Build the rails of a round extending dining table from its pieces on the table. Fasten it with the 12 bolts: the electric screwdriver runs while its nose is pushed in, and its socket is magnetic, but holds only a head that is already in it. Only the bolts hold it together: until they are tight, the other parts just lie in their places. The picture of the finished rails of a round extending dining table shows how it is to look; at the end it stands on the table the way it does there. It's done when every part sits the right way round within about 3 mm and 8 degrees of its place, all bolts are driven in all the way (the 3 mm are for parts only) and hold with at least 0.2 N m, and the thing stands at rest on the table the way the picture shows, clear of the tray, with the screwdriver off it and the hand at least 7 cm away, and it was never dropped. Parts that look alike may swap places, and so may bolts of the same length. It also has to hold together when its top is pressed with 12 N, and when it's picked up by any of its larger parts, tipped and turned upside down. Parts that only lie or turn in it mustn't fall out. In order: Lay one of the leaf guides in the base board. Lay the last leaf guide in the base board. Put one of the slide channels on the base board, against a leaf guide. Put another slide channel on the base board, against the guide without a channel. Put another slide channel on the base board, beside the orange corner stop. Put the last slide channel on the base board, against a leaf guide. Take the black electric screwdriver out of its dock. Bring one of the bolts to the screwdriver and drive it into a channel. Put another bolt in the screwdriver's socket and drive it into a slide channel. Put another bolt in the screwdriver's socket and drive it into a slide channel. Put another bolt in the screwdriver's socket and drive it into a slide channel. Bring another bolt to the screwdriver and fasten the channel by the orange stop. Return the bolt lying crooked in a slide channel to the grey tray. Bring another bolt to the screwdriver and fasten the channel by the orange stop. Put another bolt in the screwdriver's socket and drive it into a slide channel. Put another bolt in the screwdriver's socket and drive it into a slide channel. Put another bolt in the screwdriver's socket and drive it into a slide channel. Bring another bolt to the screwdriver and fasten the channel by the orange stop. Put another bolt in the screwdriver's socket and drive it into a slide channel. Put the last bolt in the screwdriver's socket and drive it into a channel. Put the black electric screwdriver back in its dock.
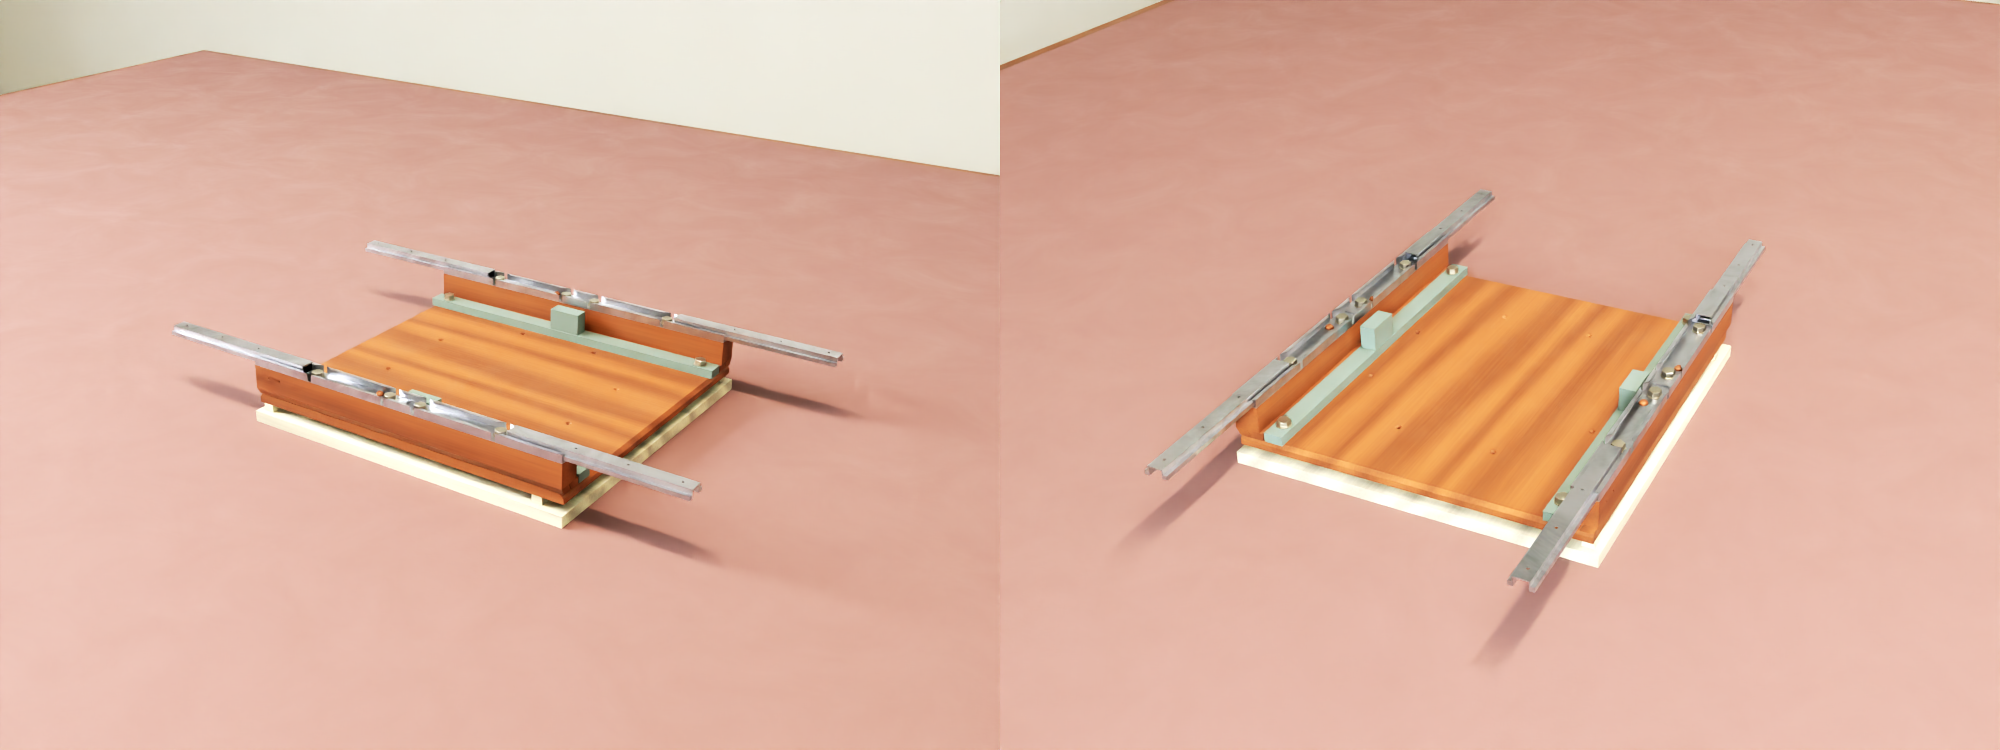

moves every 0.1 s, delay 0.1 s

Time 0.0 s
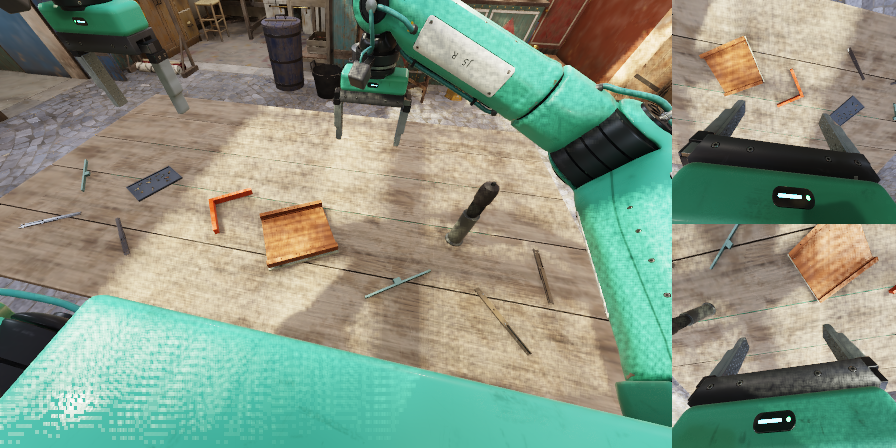C552 R510574362500600500402500522110e586549318 L415551352500600500402500521110e356501280 E512552

R501499499 L501499499
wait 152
L501498498
R501495498 L501494498
R501487498e499488500 L501487498e501487502
R501478499e499479500 L501478499e500477502
R501472499e499473501 L501473498e500471503
R501473498e499474501 L501473498e500472503
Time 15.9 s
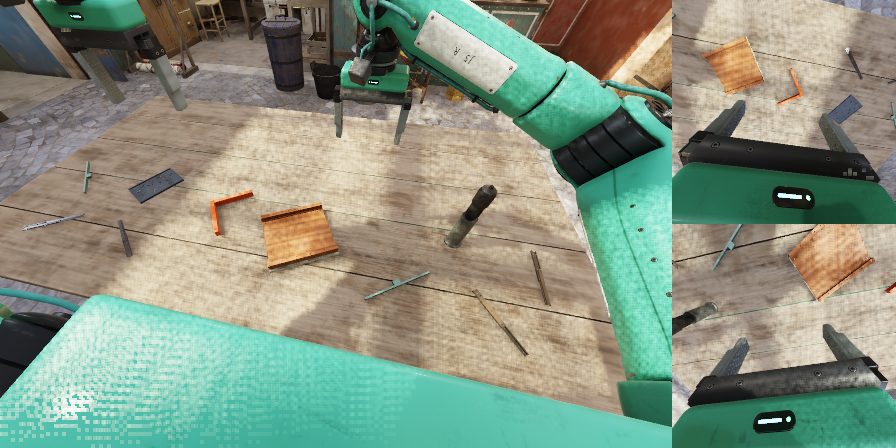C552 R510572362500600500402500522110e586548317 L415550352500600500402501521110e356500280 E512552

R500476499e499476501 L500476499e499474503
R500483499 L500482499e499480504
R501492499 L501491499
R501497499
hold
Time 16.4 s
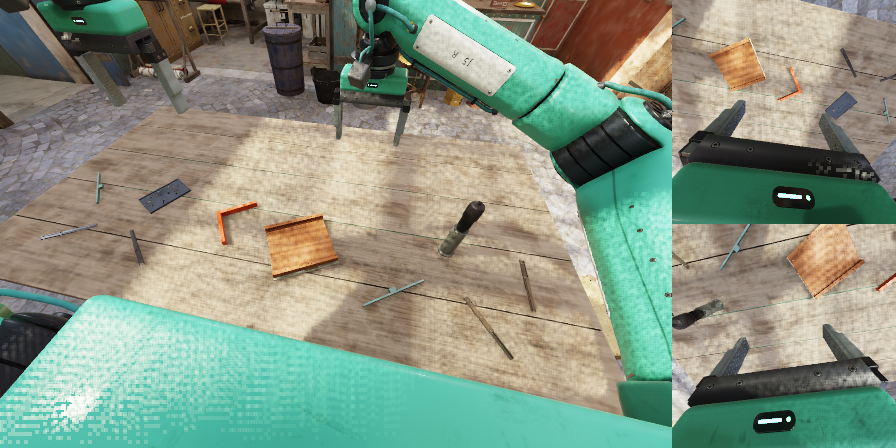C552 R510574362500600500402500522110e586548318 L415551352500600500402500521110e356501280 E512552

hold
hold
hold
B500503500
B500511500
B500523500
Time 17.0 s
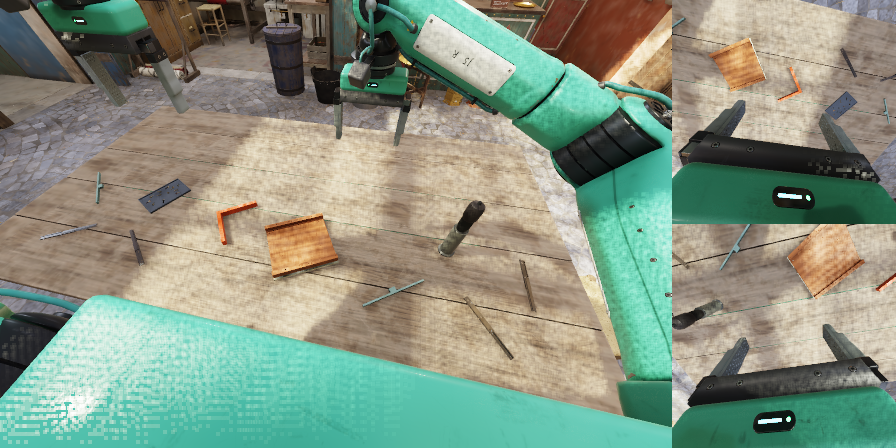C552 R510573362500600500402500522110e586548318 L415551352500600500402500521110e356501280 E512552

B499536500
B499547501
B499555501
B499560501
B499564500
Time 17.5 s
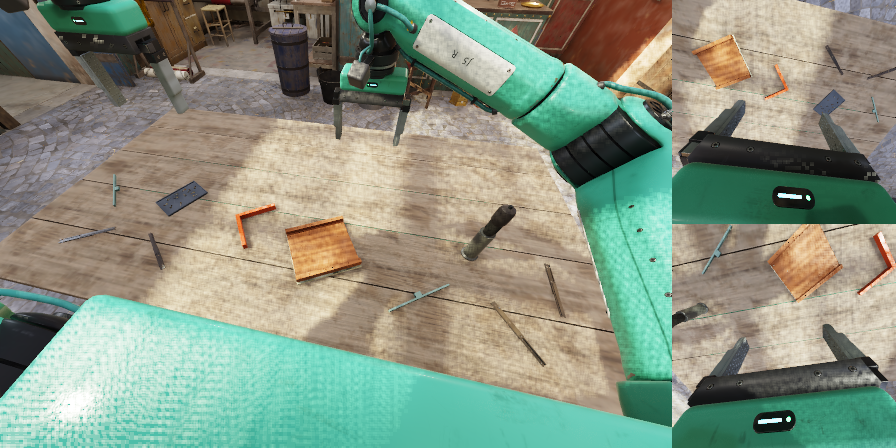C552 R510573362500600500402500521110e586548318 L415551352500600500402500521110e356501280 E512552

B499564500
B499562501
B499557501
B499549501
B499540500
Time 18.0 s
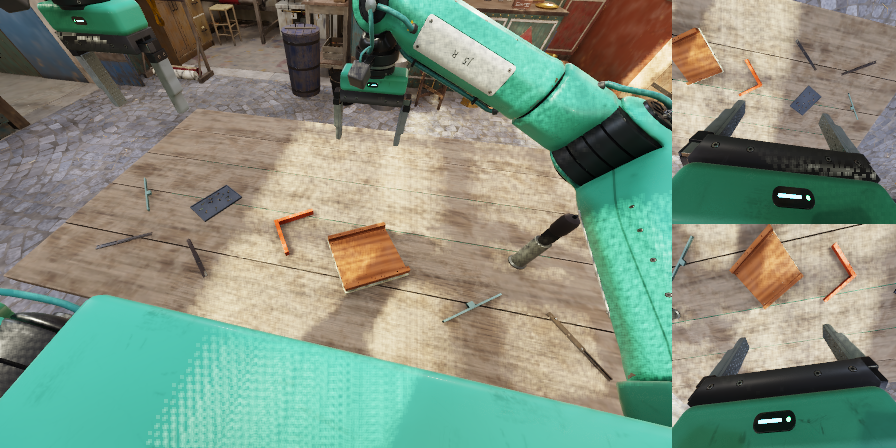C552 R511573362500600500402500522110e585548318 L416551352501600500402501521110e355501280 E512552

B499528500
B500516500
hold
hold
hold
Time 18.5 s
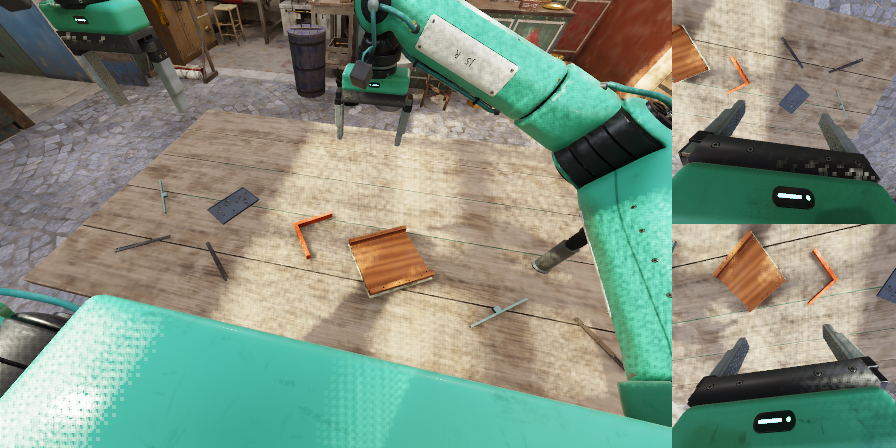C552 R511573362500600500402500522110e588548317 L416551352501600500402501521110e357500280 E512552

hold
hold
hold
hold
hold
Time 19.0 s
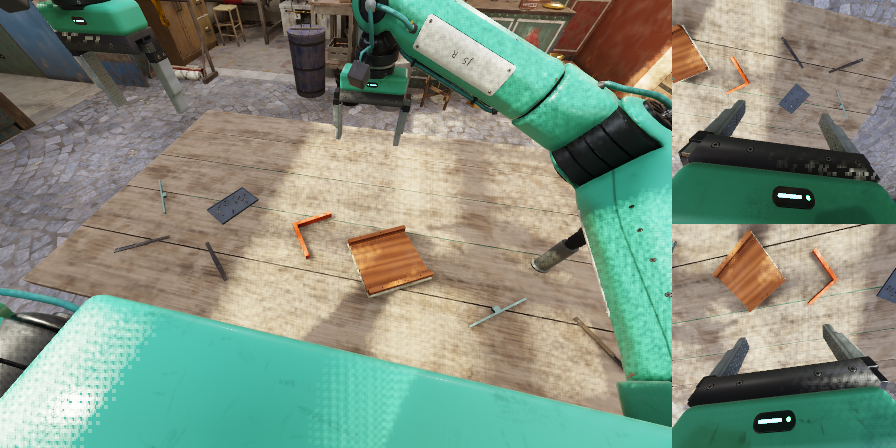C552 R510573362500600500402500522110e586548317 L415551352501600500402501521110e356501280 E512552

hold
hold
E497500
E483500
E462499
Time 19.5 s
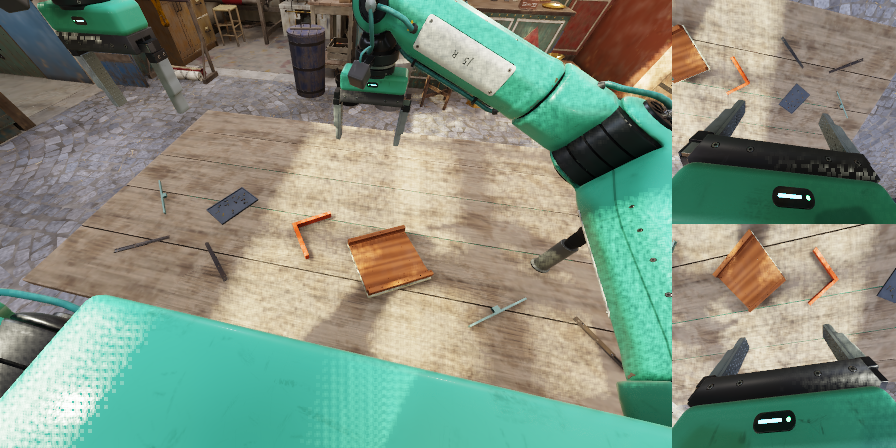C552 R509573362500600500402500521110e586548318 L415551352500600500402500521110e356501279 E512552

E450499
E457499
hold
hold
hold
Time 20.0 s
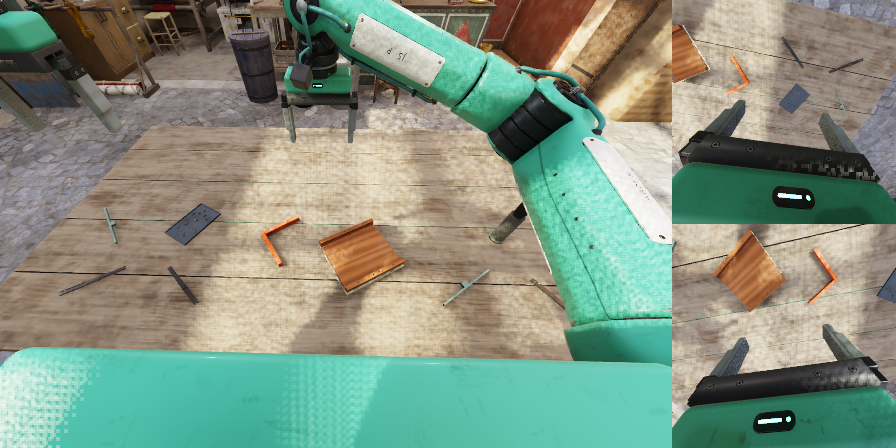C552 R484574363500600500400500502110e567548334 L393551334500600500400500502110e349501252 E500552

hold
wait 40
L498498499500499500500
L494497499501498500500
L489497499502497500500
L484496498502496499500e497504492
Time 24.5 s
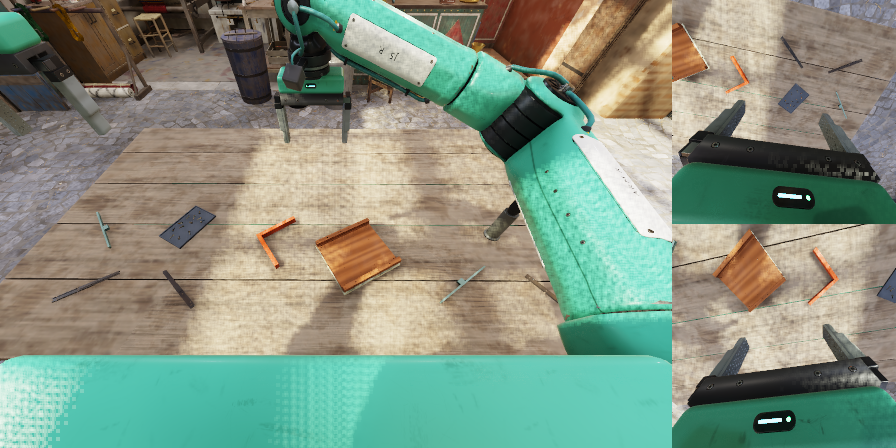C552 R483574363500600500400500501110e567548335 L390550334501600501400501499110e348502249 E500552

L480495498503494499500
L475495498503493499500e495506488
L471496498503492499500
L467496497503491499500e492510486
L464497495504490499500e492512484
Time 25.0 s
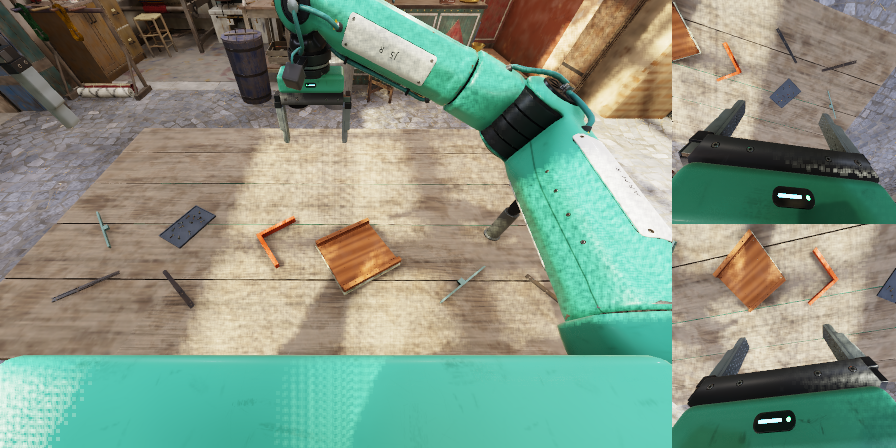C552 R483573363500600500400500501110e567548335 L379549334503600505401503489110e345505244 E500552

L460499493504490498500
L459502492503489497500e490519484
L456505492503489497500
L457507492503489498500e491520486
L457512491503489497500
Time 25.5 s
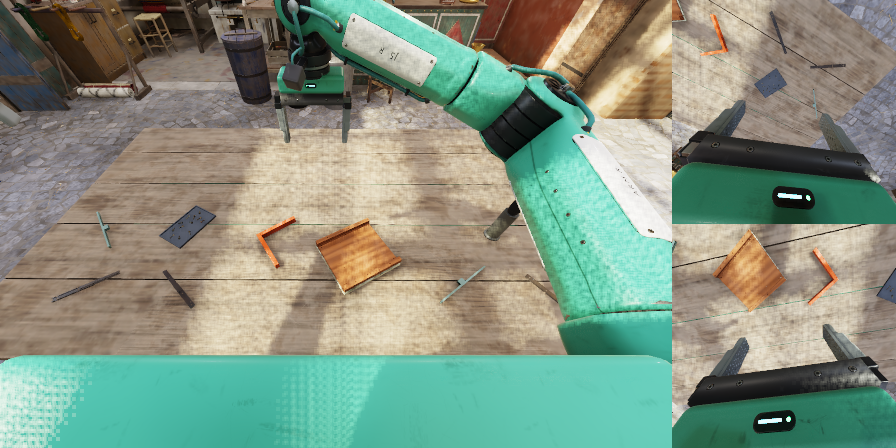C552 R483573363500600500400500501110e567548335 L358550331506599512405509470110e340516234 E500552

L457515491502488496500
L459520492501489496500
L462523493500490496500e492528496
L465526494500491496500e491531499
L469529497499491496500e492533503
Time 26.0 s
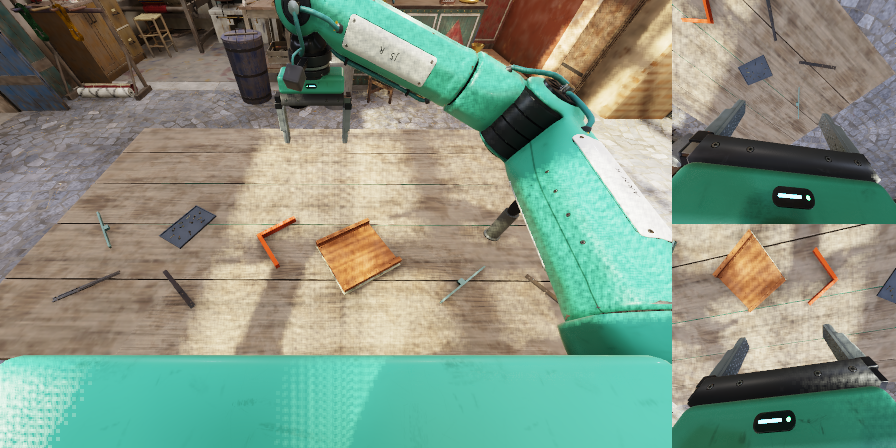C552 R483573363500600500400500501110e567548335 L333560328512598517415519451110e334533228 E500552

L473531500499492496500e493532508
L477533503498493496500e493534512
L481531506498495497500e494531516
L486530509497496498500e496528519
L490529511497496499500
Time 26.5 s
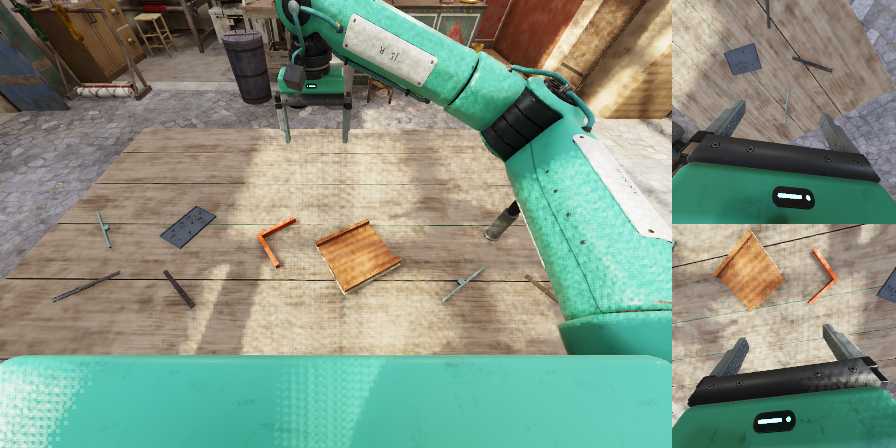C552 R483574363500600500400500501110e567548335 L321576329517597517422524442110e332546232 E500552

L492526514497497499500
L494523516497498500500
L497520517496499501500e500520529
L499516518496499502500e501513528
Re498500500 L500512519497499503500e502508528
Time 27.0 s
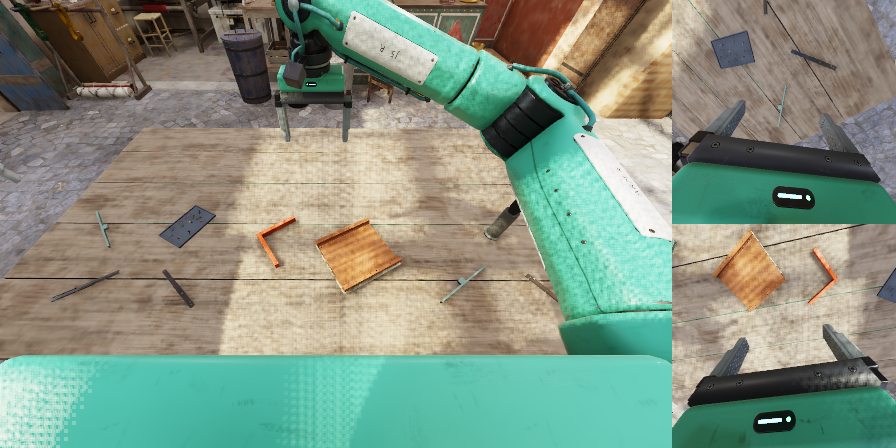C552 R483573363500600500400500501110e567548335 L317590337518598511426521437110e331557243 E500552

L500509518497500503500e503506527
L500504518497500504500e504504527
Re497501499 L500502516497500504500e504500525
L500499515497500505500
L500495514498500505500e504497523
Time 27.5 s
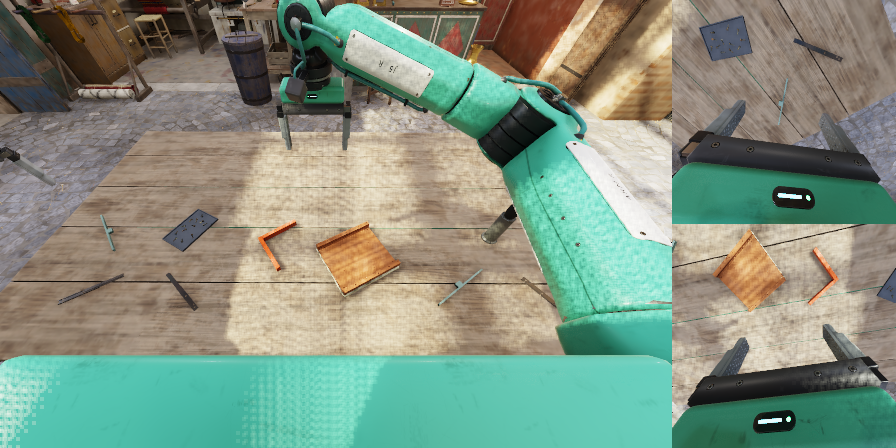C552 R483577363500600500400500501110e568552335 L316599347512599505425513435110e332562255 E500552

L500493513498500505500
L499494510498500505500e504493517
Re497504499 L500494509498500504500
L500493508499500504500e503493513
Re497503499 L500494506
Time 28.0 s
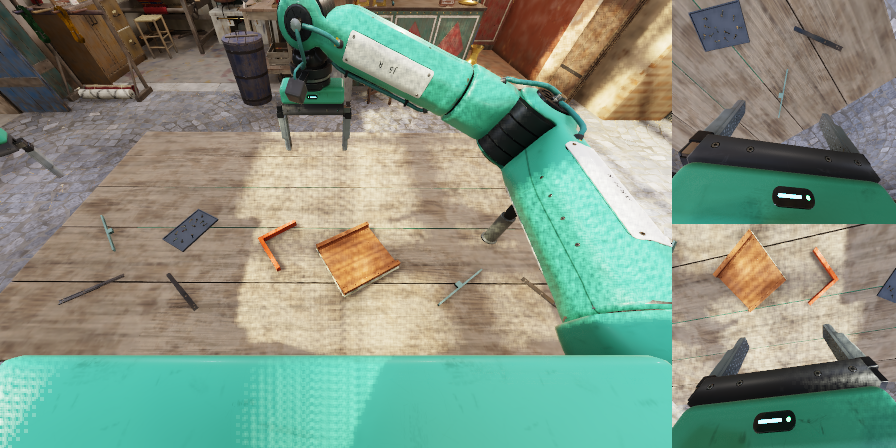C552 R483577363500600500400500501110e568551335 L315596354504600501424504435110e334561265 E500552

L499492503500499502500e502490507
Re497504499 L500497501499499502500
Le502493505
Re497504499
Le501495502
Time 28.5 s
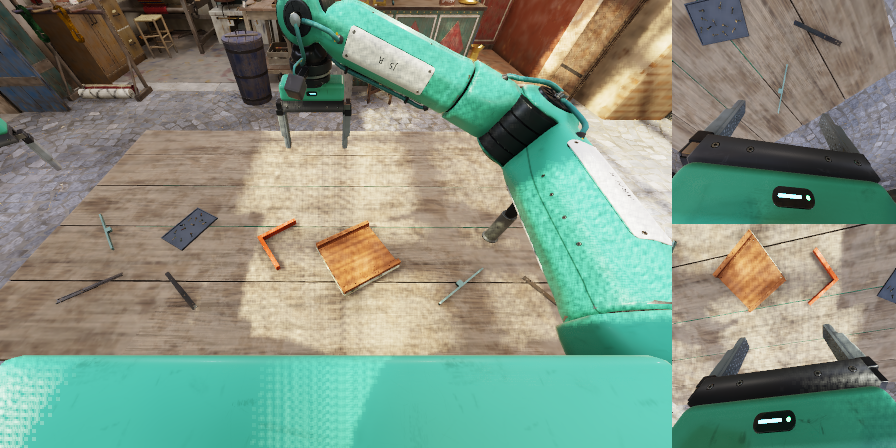C552 R483577363500600500400500501110e568551335 L315595356500600499425500434110e335559267 E500552

Re497505500
Le501496502
hold
hold
hold
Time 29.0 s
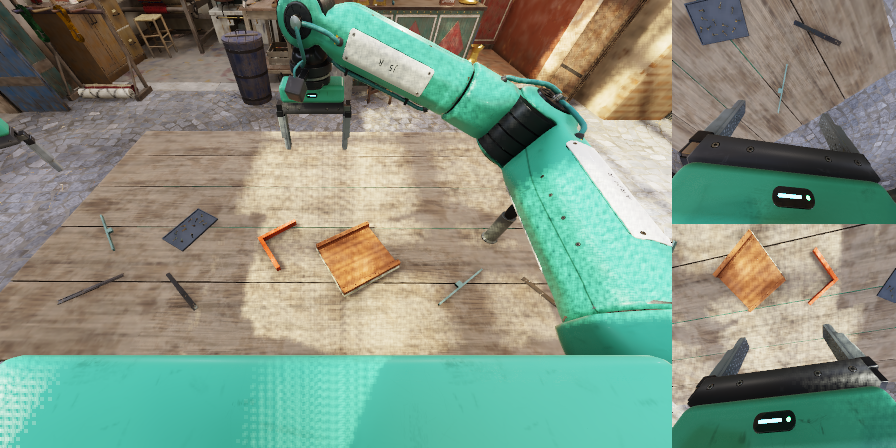C552 R483578363500600500400500501110e568552335 L315595357501600500425500434110e335559267 E500552

hold
hold
hold
L501498499
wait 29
L501498499501500500491
L502505499
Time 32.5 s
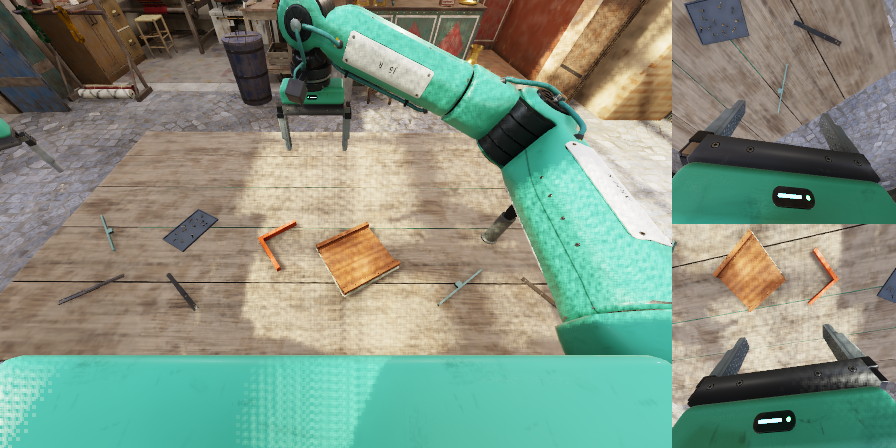C552 R483578363500600500400500501110e568552335 L315595357501600500425501434107e335559267 E500552

L502516499500500501475
L502530499
L502542499500500500481
L501551498
L500554497500500500480
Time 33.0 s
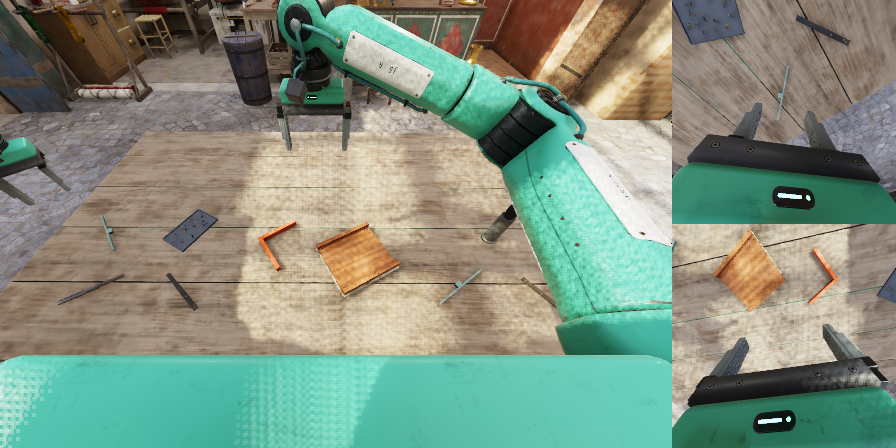C552 R483578363500600500400500501110e568552335 L315610357500600500425500434063e335561266 E500552

L500555497
L501556498501501500485
L501554499e503512508
L501553500
L501542500
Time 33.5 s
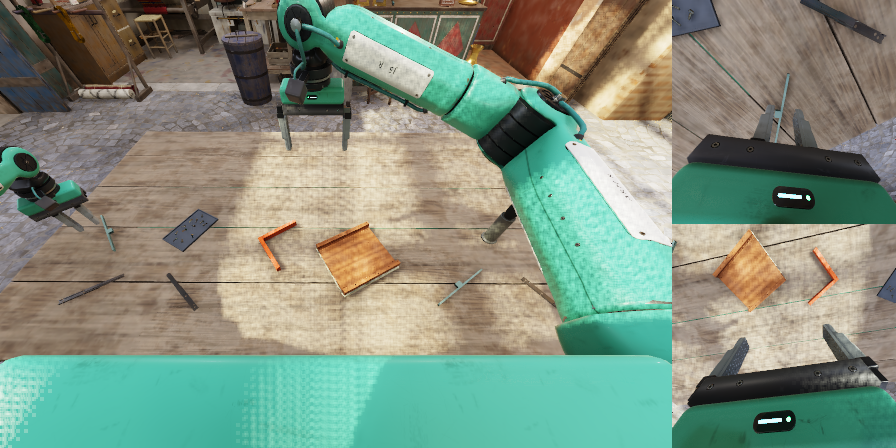C552 R483578363500600500400500501110e568552335 L315640356500600500424500435029e335568266 E500552

L501531499500500501500
L500516499
L501506499501500500503
hold
L501498498500500500495
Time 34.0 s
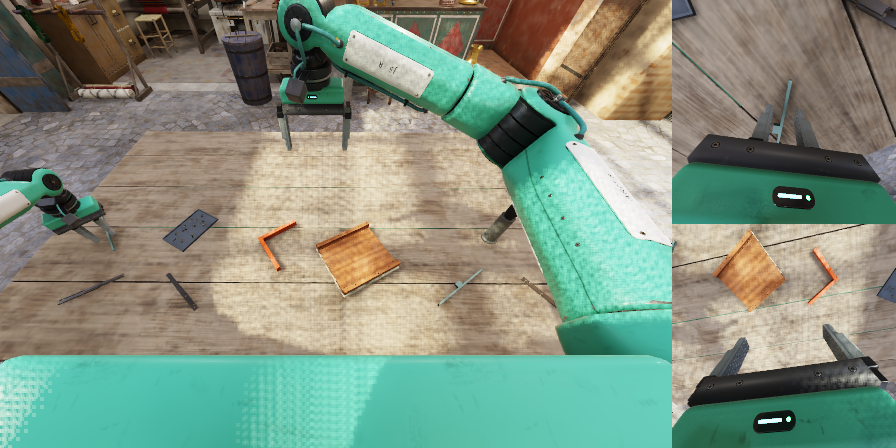C552 R483578363500600500400500501110e568552335 L315652356500600500424500435032e337572268 E500552

L501498499
hold
hold
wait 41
L501501499500500501492
L500507499
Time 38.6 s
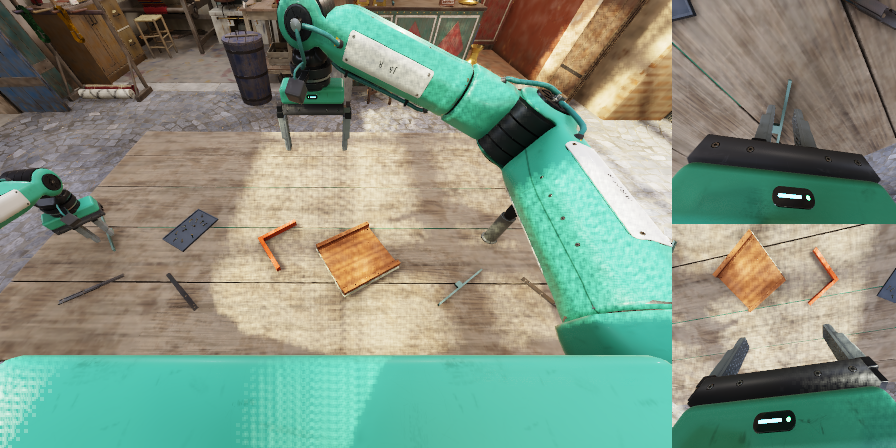C552 R483578363500600500400500501110e568552335 L315652356500600500424500435026e337572268 E500552

L500513498500500500488
L500514498
L500512498
L501507499
L501502499
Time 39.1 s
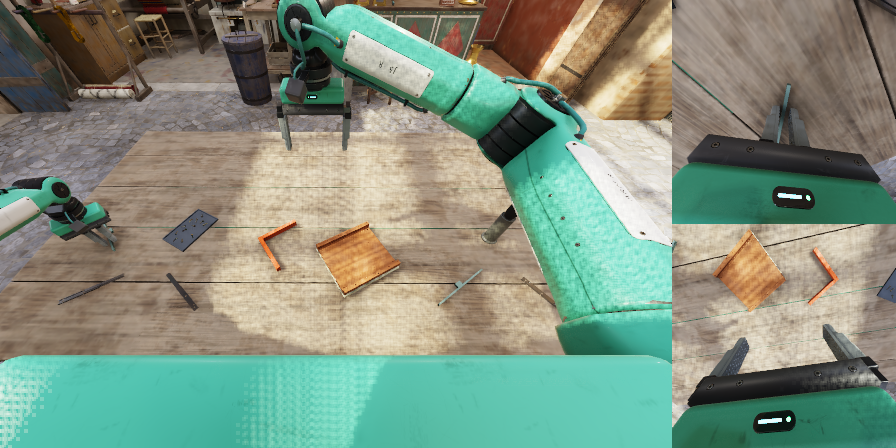C552 R483578363500600500400500501110e568552335 L314659356500600500424500435014e338574270 E500552

hold
hold
L501498499500500500486
hold
hold
hold
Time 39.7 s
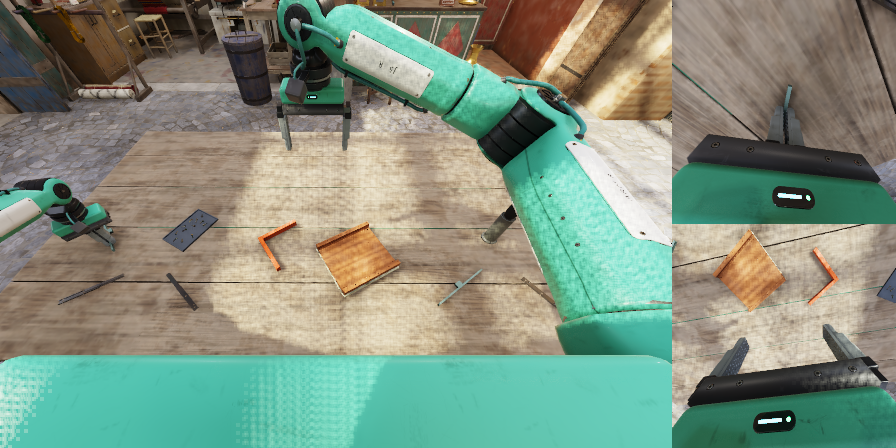C552 R483578363500600500400500501110e568552335 L314659356500600500424500435004e338574270 E500552

hold
hold
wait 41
R504501497501505501494e505496499 L501493499
R508504494501513503500e517489497 L501483499e499494500
R516508490502523506489e533482493 L506471498
